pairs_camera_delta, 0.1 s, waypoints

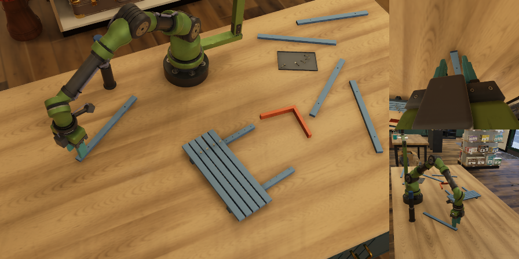R -371 64 1323, 1 58 82, -85 -43 31, 38. Camera 1171, -1 -57 -82

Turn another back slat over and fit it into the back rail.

position x=+0 y=+3 z=+5 rotation rx=-0.1 ry=-0.1 rz=+0.1
